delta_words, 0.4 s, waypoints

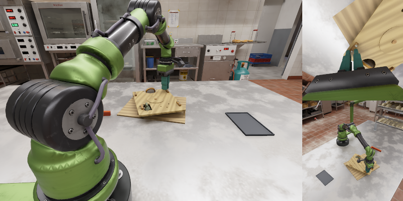R 73 255 712, 0 100 0, -53 1 -85, 12. Camera 314, -1 43 90, 100 1 0

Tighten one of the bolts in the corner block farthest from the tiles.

R left 2 down 1 near 4 ccw 36
